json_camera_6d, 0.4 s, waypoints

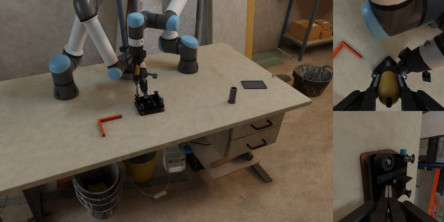R -122 -99 1663, 23 96 -15, 24 -20 -95, 0. L -166 -226 1549, -7 78 62, 44 -53 72, 34. Camera 1715, 1 -81 -59
{"right": {"position": [-0.122, -0.099, 1.663], "rotation": [0.942, -0.185, 0.278, 0.240, -0.203, -0.949], "gripper": 0.000}, "left": {"position": [-0.166, -0.226, 1.549], "rotation": [-0.895, -0.322, 0.308, 0.440, -0.533, 0.722], "gripper": 0.034}}

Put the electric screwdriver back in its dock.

{"right": {"position": [-0.121, -0.095, 1.665], "rotation": [0.942, -0.185, 0.280, 0.243, -0.199, -0.949], "gripper": 0.000}, "left": {"position": [-0.159, -0.272, 1.516], "rotation": [-0.895, -0.323, 0.308, 0.441, -0.535, 0.721], "gripper": 0.024}}
